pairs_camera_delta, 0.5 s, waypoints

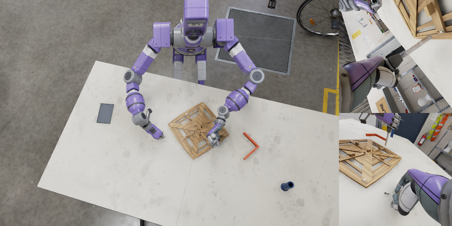R -63 138 1770, 18 25 95, 71 64 -31, 0, tips 18 37 106, 18 58 108, 7 44 74, -10 40 66. L 278 204 1562, 25 90 -35, 97 -26 3, 0, tips 35 -64 102, 20 -39 67, 6 -38 66, -9 -35 60. Base. Camera 1689, -3 -40 -92

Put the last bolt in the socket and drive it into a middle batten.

R: position x=+12 y=-6 z=+9 rotation rx=-0.7 ry=+0.0 rz=+0.6 thumb thumb_x=+0 thumb_y=-1 thumb_z=+0 index index_x=+0 index_y=+0 index_z=+0 middle middle_x=+0 middle_y=+0 middle_z=+0 ring ring_x=+0 ring_y=+0 ring_z=+0 | L: position x=+0 y=+0 z=-1 rotation rx=+0.3 ry=-0.1 rz=+0.0 thumb thumb_x=-1 thumb_y=+0 thumb_z=+0 index index_x=+0 index_y=-8 index_z=-10 middle middle_x=-1 middle_y=-8 middle_z=-7 ring ring_x=-1 ring_y=-8 ring_z=-6 | base forward=+0 left=+0 turn_left=+0.0
